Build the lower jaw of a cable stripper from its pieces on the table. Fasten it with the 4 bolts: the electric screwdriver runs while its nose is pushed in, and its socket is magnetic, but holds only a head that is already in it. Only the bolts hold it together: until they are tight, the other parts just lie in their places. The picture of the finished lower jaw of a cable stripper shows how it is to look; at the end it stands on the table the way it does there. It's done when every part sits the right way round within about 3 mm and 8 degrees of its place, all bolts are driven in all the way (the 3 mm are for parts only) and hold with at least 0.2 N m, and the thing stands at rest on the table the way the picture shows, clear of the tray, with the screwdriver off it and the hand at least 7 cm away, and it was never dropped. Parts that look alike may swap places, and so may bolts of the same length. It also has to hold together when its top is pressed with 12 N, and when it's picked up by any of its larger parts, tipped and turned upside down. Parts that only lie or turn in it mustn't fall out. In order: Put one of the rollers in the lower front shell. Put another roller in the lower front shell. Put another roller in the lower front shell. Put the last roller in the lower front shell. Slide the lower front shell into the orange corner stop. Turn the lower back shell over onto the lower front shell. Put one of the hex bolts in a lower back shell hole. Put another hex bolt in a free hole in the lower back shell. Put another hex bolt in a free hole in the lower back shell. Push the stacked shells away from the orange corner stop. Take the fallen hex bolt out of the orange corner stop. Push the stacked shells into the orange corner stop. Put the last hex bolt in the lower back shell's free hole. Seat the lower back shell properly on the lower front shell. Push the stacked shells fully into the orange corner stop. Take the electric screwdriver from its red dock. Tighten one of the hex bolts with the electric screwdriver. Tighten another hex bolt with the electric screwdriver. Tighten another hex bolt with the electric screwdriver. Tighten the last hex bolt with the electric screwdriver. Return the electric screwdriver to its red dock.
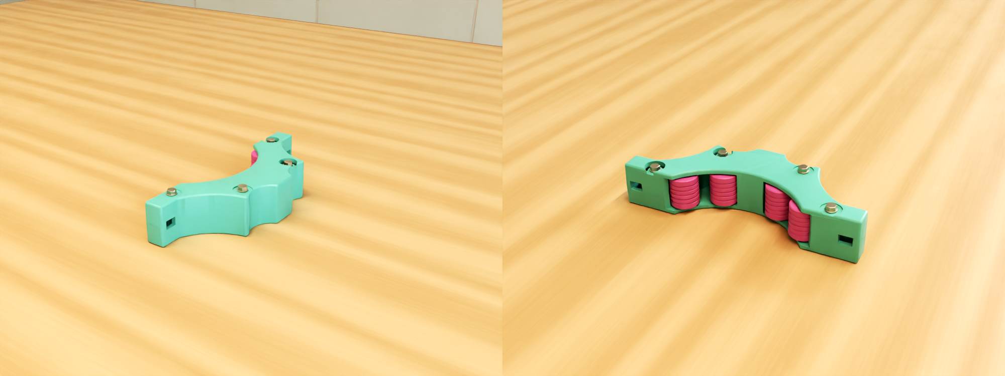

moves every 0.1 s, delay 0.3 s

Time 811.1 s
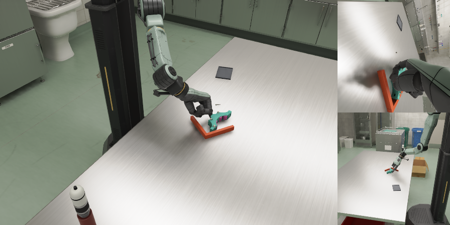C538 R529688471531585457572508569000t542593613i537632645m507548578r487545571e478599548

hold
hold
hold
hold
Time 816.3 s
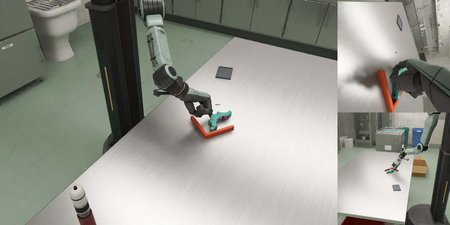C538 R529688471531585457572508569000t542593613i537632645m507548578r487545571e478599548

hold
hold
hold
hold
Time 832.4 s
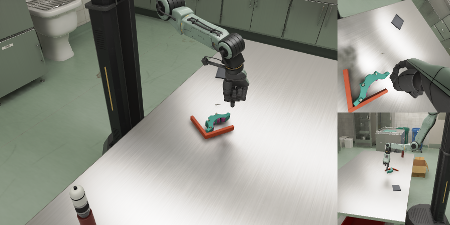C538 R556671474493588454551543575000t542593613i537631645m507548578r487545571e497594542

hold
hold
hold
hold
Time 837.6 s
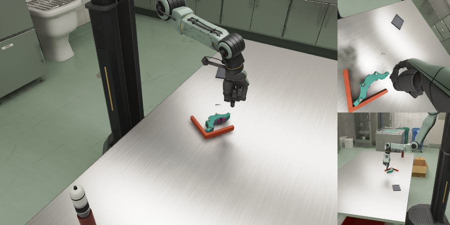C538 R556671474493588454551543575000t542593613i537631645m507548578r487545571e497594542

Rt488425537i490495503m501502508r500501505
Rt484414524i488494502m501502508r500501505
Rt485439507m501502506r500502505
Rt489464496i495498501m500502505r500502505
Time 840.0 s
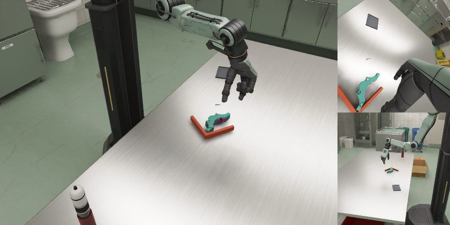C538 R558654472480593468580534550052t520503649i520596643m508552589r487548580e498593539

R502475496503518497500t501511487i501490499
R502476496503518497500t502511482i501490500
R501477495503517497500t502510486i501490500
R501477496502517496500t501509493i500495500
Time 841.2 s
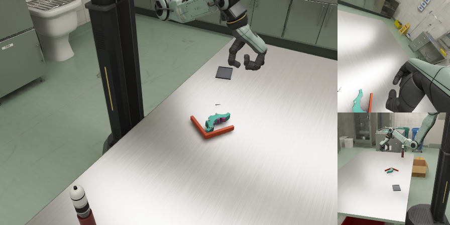C538 R560624468482598497596517480007t522536629i524571631m508552589r487548580e496593538

R501485498500510498500t501511495m500500496r500500496
R501491498500507498500t499499503i498508504m500500503r500500503
Rm500499504
Rm500500503
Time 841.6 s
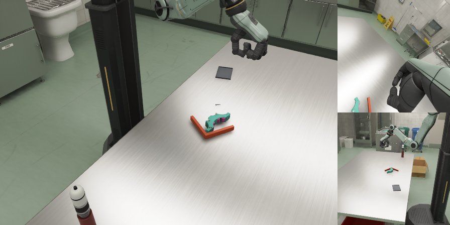C538 R561613467488599502589511455000t523546625i526561626m508552586r487548576e496593539

Rm500500501
Ri500501500
hold
hold
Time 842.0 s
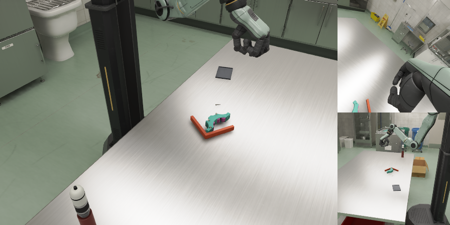C538 R561611467490599502587510451000t522543628i524570630m508552589r487548580e496594539

R500501500
R500504500
R500508500e500509500
R500513500e501515499
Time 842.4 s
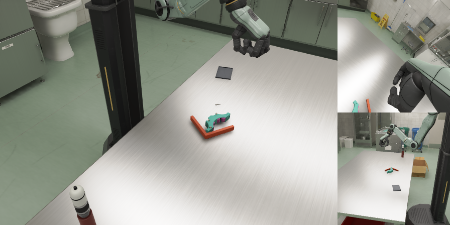C538 R561612467490599502587510451000t522543629i524570630m508552589r487548580e496594539

R500516500e501518499
R500519500e501520499
R500523500e500524499
R500526501e501527499
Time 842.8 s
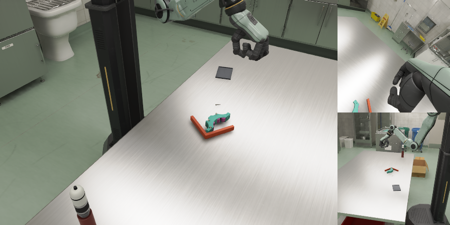C538 R561616467490599502587510451000t522543629i524570630m508552589r487548580e496599539

R500529501e501531499
R500532500e501535498
R500534500e502540497
R500535500e503546495
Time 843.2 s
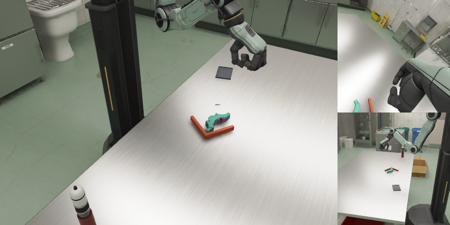C538 R561625467490599502587510451000t522543629i524570630m508552589r487548580e496607539

R500536500e504551494
R500537500500500500500e505557492
R500537500e507563490
R499537501e508569488
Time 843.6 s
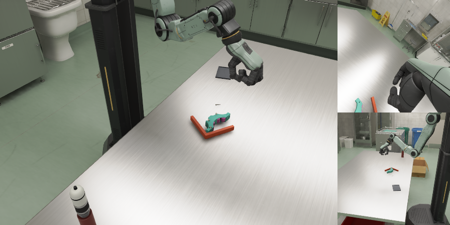C538 R561643467489599502587510451000t522543629i524570630m508552589r487548580e495620541

R499536501e509574487
R500535501e510579485
R500534500e512582483
R500531500e512585481
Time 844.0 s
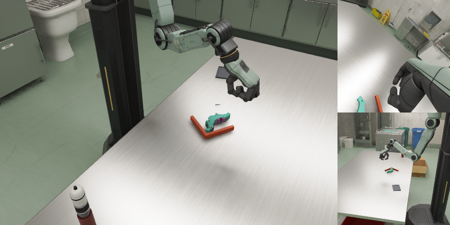C538 R561659467489599503587511451000t522543629i524570630m508552589r487548580e494631543

R500529500e513587480
R500526501e514587479
R500523501e514586479
R500519500e514584478
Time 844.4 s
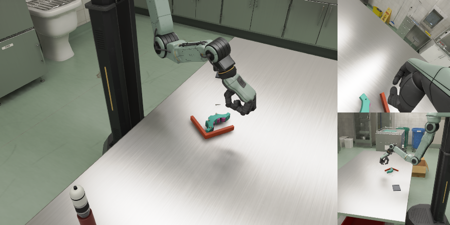C538 R561674467489599503587511451000t522543629i524570630m508552589r487548580e493641544

R500515500e514579478
R500511500e514574478
R500508500e514566479
Re513557480
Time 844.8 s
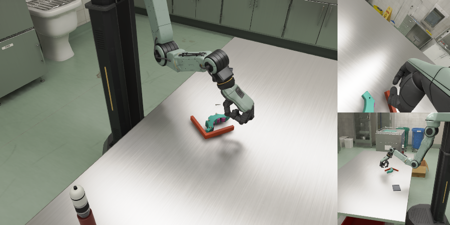C538 R561683467489599503587511451000t522543629i524570630m508552589r487548580e493651544

Re512548482
Re510539485
Re508531488
Re506522491
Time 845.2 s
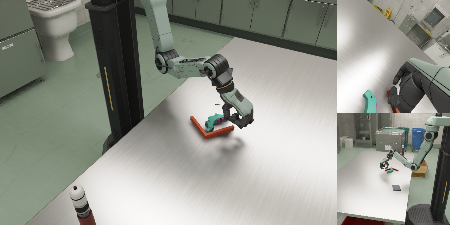C538 R561686467490599502587510451000t522543629i524570630m508552589r487548580e494660542

Re504514494
hold
hold
R499500503501502500500
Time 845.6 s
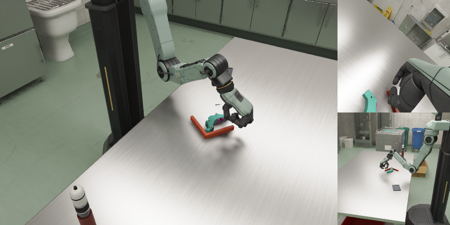C538 R561686467490599502587510451000t522543629i524570630m508552589r487548580e496668539

R498500506501504499500
R496498511501507497500
R494496516501510496500
R493496520502513495500
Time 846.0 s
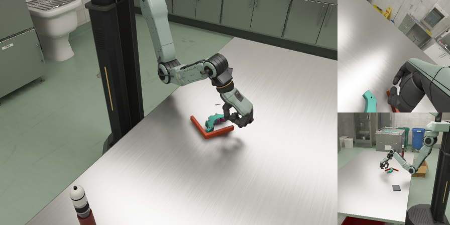C538 R561686468490599503586510449000t522543629i524570630m508552589r487548580e496669540

R492497523502516495500
R492498525502517495500
R491499526502516495500
R490500526501516495500
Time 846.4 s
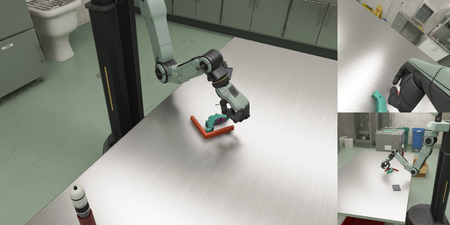C538 R559684476498600506576506436000t522543629i524570630m508552589r487548580e491672549

R491501527501517495500
R491502527501517496500
R490504527500517496500
R490505526500517497500
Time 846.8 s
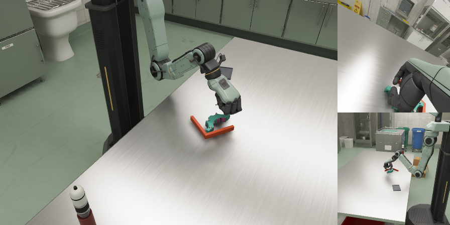C538 R555684487508599507557502418000t522543629i524570630m508552589r487548580e483676562

R491506526500517497500
R492508526500516498500
R493510526500516499500
R494511521500513499500
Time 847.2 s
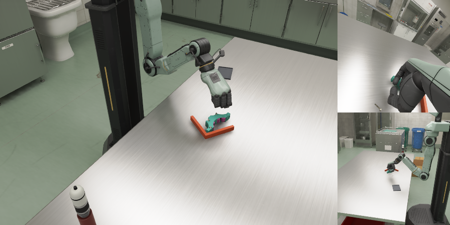C538 R551685497515599505537499407000t522543629i524570630m508552589r487548580e476677571

R495512516500510499500
R498511510500506500500
R500508505500503500500
R500504501
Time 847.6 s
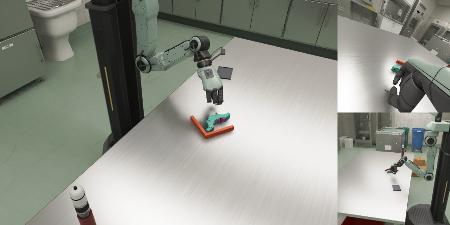C538 R548689509518598499512497401000t522543629i524570630m508552589r487548580e464676579

hold
hold
hold
hold
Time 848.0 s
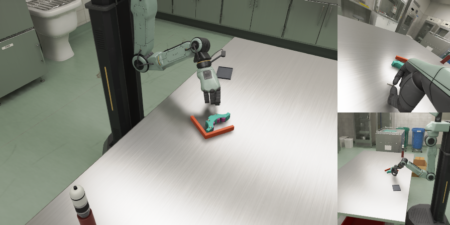C538 R548692510519598498507497400000t522543629i524570630m508552589r487548580e463676579

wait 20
R502500499501499500500
R503501498
R504502496500498500500
R504503495500497500500
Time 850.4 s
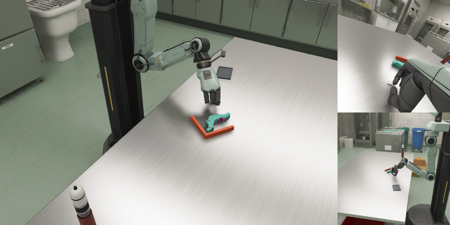C538 R548692510519598499508498400000t522543629i524570630m508552589r487548580e463676579

R503504496
R502505498
R501505500
R500504500
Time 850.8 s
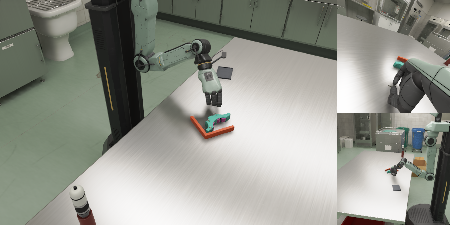C538 R549693509518598500511498401000t522543629i524570630m508552589r487548580e464676579

R500503500
hold
hold
hold
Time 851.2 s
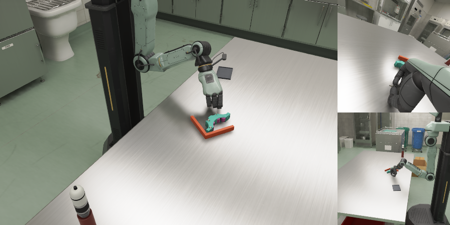C538 R550695508519598500511498401000t522543629i524570630m508552589r487548580e464676579

Rt500499500
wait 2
Rt500502500i500498500
Rt500504500i500495500
hold
Rt500504500i500495500
Rt500503501i500496500
Rt500503501
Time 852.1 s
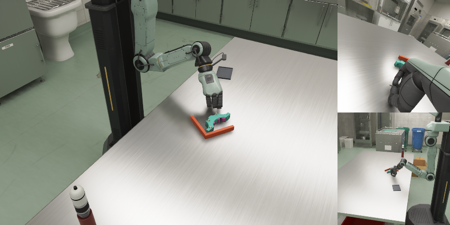C538 R550695509519598500511498401000t522546628i525566631m508552589r487548580e464676579

Rt500499500i500499499
Rt501501498i501497498m500500498r500500498
Rm500500496r500500496
Rt500502499
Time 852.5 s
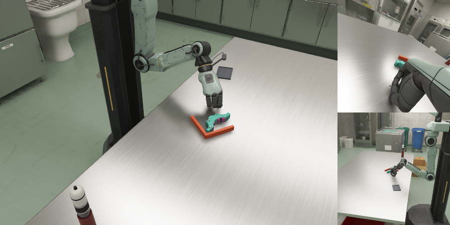C538 R550695509519598500511498401000t522548629i525564631m508552589r487548580e464676579

Rm500500496r500500496
Rm500500496r500500497
Rr500501497
Rm500501497r500501498
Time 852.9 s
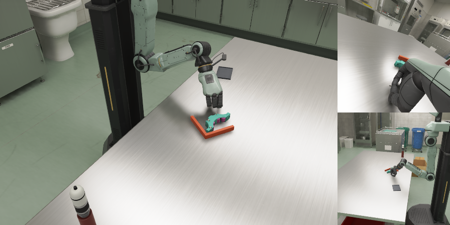C538 R550695508519598500511498401000t522547628i526563630m508552585r487548576e464676579

Rr500501498
hold
Rr500501499
hold
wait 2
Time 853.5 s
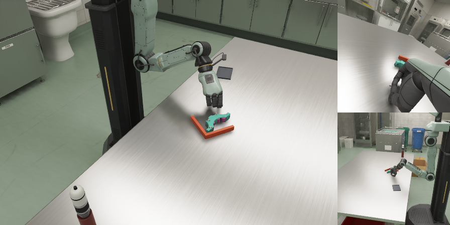C538 R550695508519598500511498401000t522547628i526563630m508553580r487550571e464676579

Rt501503499
hold
hold
hold
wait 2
